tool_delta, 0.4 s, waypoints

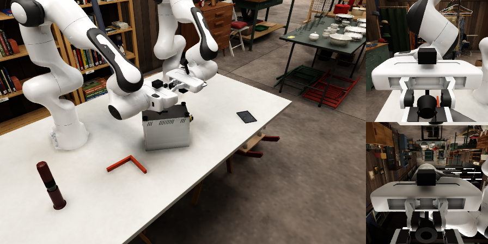R -61 514 979, 70 -1 72, -72 0 70, 38. L -40 515 1001, -70 0 -71, -71 0 70, 18. Camera 847, 0 58 81, 100 0 0

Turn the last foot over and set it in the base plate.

R500500502500500500497 L500500500500500500497
